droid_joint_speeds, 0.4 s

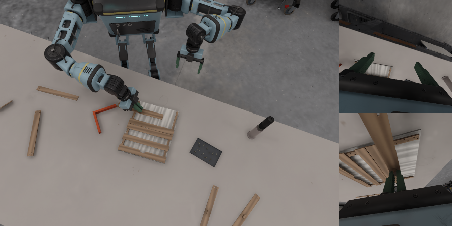R joints 115 23 -86 82 -92 60 -8, 617 -14 851, 20 46 -87, -91 41 1, 7. L joints 116 65 -71 128 89 -93 38, 442 269 927, 18 -8 -98, 42 91 0, 110. Torso joints 340. Base. Camera 1105 26 1811, -42 10 -90, 15 99 5

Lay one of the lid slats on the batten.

[-0.08, -0.55, 0.02, -0.81, 0.05, -0.04, -0.32, 1.00, 0.00, 0.00, 0.00, 0.00, 0.00, 0.00, 0.00, 0.00, 0.000, 0.000, 0.000, 0.000]
